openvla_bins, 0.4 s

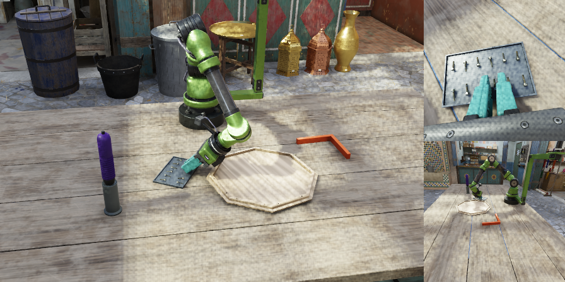R -71 76 1362, -67 49 55, 33 -47 82, 13. Camera 1527, 1 -87 -50

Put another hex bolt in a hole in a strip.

128 128 128 128 128 128 3
